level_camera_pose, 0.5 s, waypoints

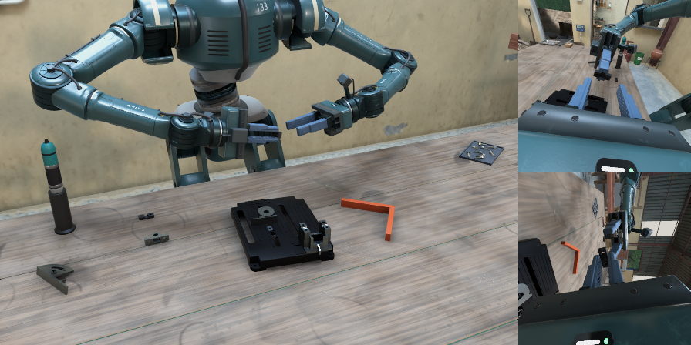R 29 443 1064, 92 17 35, 9 -97 24, 13. L 88 439 1096, -90 16 -40, -38 11 92, 47. Base. Camera 655, 0 45 89, 100 0 0
R507611516592517535509403524013 L522610524410516460462511592047 B500500500

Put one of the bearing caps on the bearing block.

R508615508585541533507430572000 L542606530421549464454489588047
